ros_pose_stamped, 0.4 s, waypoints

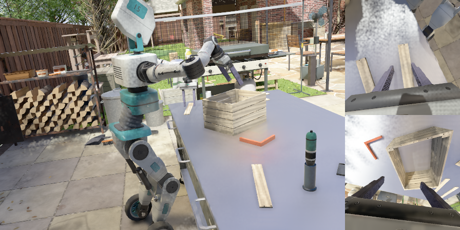R 490 -373 1054, 49 -9 -87, 18 98 0, 128. L 482 174 808, -15 -19 -97, -80 60 0, 62. Base. Camera -510 -1677 1380, 40 87 -29, 89 -44 -11
right_pose: {position: {x: 0.4901, y: -0.3731, z: 1.0535}, orientation: {x: 0.085, y: 0.962, z: -0.023, w: 0.259}}
right_gripper: {position: 0.1280}
left_pose: {position: {x: 0.4824, y: 0.1738, z: 0.8080}, orientation: {x: 0.442, y: -0.889, z: 0.052, w: 0.110}}
left_gripper: {position: 0.0616}
base: {forward: 0.0000, left: 0.0000, turn_left: 0.000}

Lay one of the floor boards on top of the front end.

right_pose: {position: {x: 0.4903, y: -0.3728, z: 1.0537}, orientation: {x: 0.085, y: 0.962, z: -0.023, w: 0.259}}
left_pose: {position: {x: 0.4769, y: 0.1881, z: 0.7882}, orientation: {x: 0.442, y: -0.889, z: 0.052, w: 0.110}}
base: {forward: 0.0000, left: -0.0001, turn_left: -0.001}
